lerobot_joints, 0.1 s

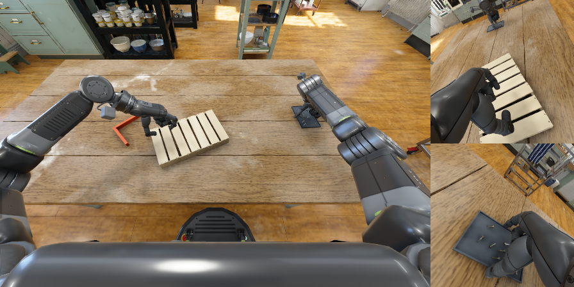R joints 66 34 -57 49 25 -87 98, 620 -468 772, 5 0 -100, 8 -100 0, 64, tips 15 -6 124, 15 101 125, 6 45 64, -10 42 58, -21 41 52. L joints 56 57 -49 106 100 -72 -22, 423 192 889, -20 -12 -97, -43 90 -2, 29, tips 17 -16 107, 16 -78 108, 6 -44 74, -10 -40 66, -21 -39 60. Torso joints 248. Base. Head 0 53. Camera 105 0 1322, 53 0 -85, 0 -100 0
{"right_j1.pos": 65.8, "right_j2.pos": 34.3, "right_j3.pos": -57.1, "right_j4.pos": 48.9, "right_j5.pos": 24.9, "right_j6.pos": -86.6, "right_j7.pos": 97.9, "right_grip.pos": 66, "right_thumb_x.pos": 14.8, "right_thumb_y.pos": -5.9, "right_thumb_z.pos": 124.3, "right_index_x.pos": 14.7, "right_index_y.pos": 100.8, "right_index_z.pos": 125.0, "right_middle_x.pos": 6.2, "right_middle_y.pos": 44.6, "right_middle_z.pos": 64.2, "right_ring_x.pos": -9.8, "right_ring_y.pos": 41.8, "right_ring_z.pos": 57.7, "right_little_x.pos": -21.4, "right_little_y.pos": 40.9, "right_little_z.pos": 52.1, "left_j1.pos": 55.9, "left_j2.pos": 57.3, "left_j3.pos": -48.7, "left_j4.pos": 106.2, "left_j5.pos": 99.7, "left_j6.pos": -71.8, "left_j7.pos": -22.2, "left_grip.pos": 30, "left_thumb_x.pos": 16.5, "left_thumb_y.pos": -16.3, "left_thumb_z.pos": 106.8, "left_index_x.pos": 16.2, "left_index_y.pos": -77.5, "left_index_z.pos": 107.6, "left_middle_x.pos": 6.1, "left_middle_y.pos": -43.6, "left_middle_z.pos": 74.3, "left_ring_x.pos": -9.8, "left_ring_y.pos": -40.5, "left_ring_z.pos": 66.3, "left_little_x.pos": -21.1, "left_little_y.pos": -39.0, "left_little_z.pos": 59.6, "t1.pos": 247.7, "forward.pos": 0.0, "left.pos": 0.0, "turn_left.pos": 0.0, "pan.pos": 0.1, "tilt.pos": 53.3}

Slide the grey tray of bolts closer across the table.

{"right_j1.pos": 65.1, "right_j2.pos": 35.2, "right_j3.pos": -57.1, "right_j4.pos": 50.9, "right_j5.pos": 25.1, "right_j6.pos": -86.3, "right_j7.pos": 97.3, "right_grip.pos": 51, "right_thumb_x.pos": 15.0, "right_thumb_y.pos": 2.0, "right_thumb_z.pos": 125.8, "right_index_x.pos": 14.9, "right_index_y.pos": 90.4, "right_index_z.pos": 127.3, "right_middle_x.pos": 6.2, "right_middle_y.pos": 44.6, "right_middle_z.pos": 64.1, "right_ring_x.pos": -9.9, "right_ring_y.pos": 42.0, "right_ring_z.pos": 57.5, "right_little_x.pos": -21.0, "right_little_y.pos": 40.7, "right_little_z.pos": 52.5, "left_j1.pos": 55.9, "left_j2.pos": 57.3, "left_j3.pos": -48.7, "left_j4.pos": 106.2, "left_j5.pos": 99.7, "left_j6.pos": -71.8, "left_j7.pos": -22.2, "left_grip.pos": 30, "left_thumb_x.pos": 16.4, "left_thumb_y.pos": -16.2, "left_thumb_z.pos": 106.7, "left_index_x.pos": 16.3, "left_index_y.pos": -77.7, "left_index_z.pos": 107.6, "left_middle_x.pos": 6.1, "left_middle_y.pos": -43.5, "left_middle_z.pos": 73.9, "left_ring_x.pos": -9.8, "left_ring_y.pos": -40.5, "left_ring_z.pos": 65.6, "left_little_x.pos": -20.6, "left_little_y.pos": -39.1, "left_little_z.pos": 59.1, "t1.pos": 247.6, "forward.pos": 0.0, "left.pos": 0.0, "turn_left.pos": 0.0, "pan.pos": 0.1, "tilt.pos": 53.3}
